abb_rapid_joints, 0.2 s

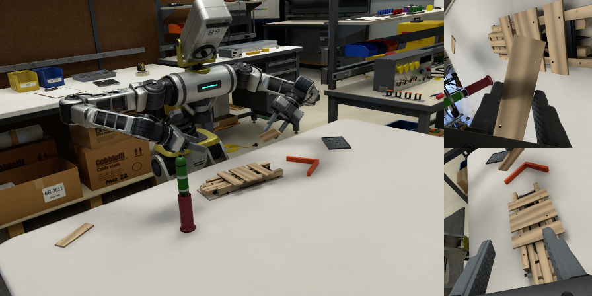R joints 62 93 -69 119 -30 61 -69, 332 -232 951, 6 88 -47, 96 -17 -20, 56. L joints 62 43 -54 109 104 -74 24, 400 45 938, -10 -72 -69, 53 55 -65, 34. Torso joints 326. Base. Camera 1396 -961 1398, -74 58 -34, 63 77 -7
T_ROB_R: MoveAbsJ [61.8,93.5,-69.0,118.7,-30.3,60.9,-68.8], vmax, fine, tool0;
T_ROB_R: g_MoveTo 55.8;
T_ROB_L: MoveAbsJ [62.3,42.5,-54.3,109.2,104.5,-74.4,24.4], vmax, fine, tool0;
T_ROB_L: g_MoveTo 34.2;
Set_torso [325.9];
Set_base [0.0,0.0,0.0];

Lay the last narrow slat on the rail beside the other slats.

T_ROB_R: MoveAbsJ [60.2,101.0,-67.2,118.1,-32.6,66.1,-78.2], vmax, fine, tool0;
T_ROB_L: MoveAbsJ [67.0,40.6,-58.0,109.4,100.9,-79.2,33.7], vmax, fine, tool0;
T_ROB_L: g_MoveTo 0.0;
Set_torso [316.0];
Set_base [-0.2,0.0,0.0];
